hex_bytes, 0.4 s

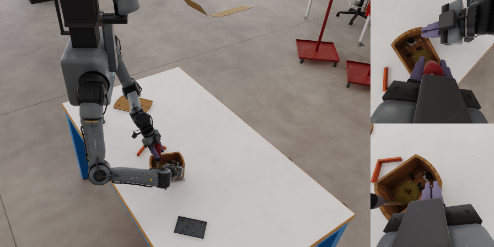R 0 1407 1308, 24 63 74, 95 0 -31, 8. L -104 1313 1323, 39 90 -19, -45 1 -89, 39. Base. Camera 2277, 2 64 77, 100 -3 0

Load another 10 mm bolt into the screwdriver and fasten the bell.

800800800800800800E7E800800800800800800FF1800800800
